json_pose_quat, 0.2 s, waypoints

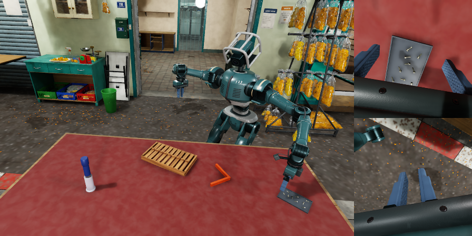R 400 -250 1035, 0 0 -100, 99 -13 0, 20. L 430 626 838, 1 -4 -100, -99 -14 0, 110. Base. Camera 1412 844 1625, -59 -66 -47, -75 66 3
{"right": {"position": [0.400, -0.250, 1.035], "rotation": [0.001, 0.752, 0.659, 0.000], "gripper": 0.020}, "left": {"position": [0.430, 0.626, 0.838], "rotation": [0.012, 0.756, -0.655, 0.015], "gripper": 0.110}, "base": [0.000, 0.000, 0.000]}

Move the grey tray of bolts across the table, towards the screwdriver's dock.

{"left": {"position": [0.430, 0.660, 0.835], "rotation": [0.001, 0.747, -0.664, 0.002]}}
